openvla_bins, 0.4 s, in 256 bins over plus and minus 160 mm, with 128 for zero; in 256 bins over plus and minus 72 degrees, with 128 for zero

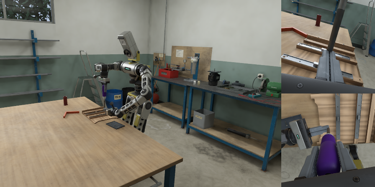R -333 -28 1814, -4 97 24, -71 -20 67, 34. L -332 145 1854, -71 -14 69, 71 -16 69, 0. Base. Camera 708, 3 -97 -25

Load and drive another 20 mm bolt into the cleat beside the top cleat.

128 128 128 128 128 128 55 128 128 128 128 128 128 36 128 128 128
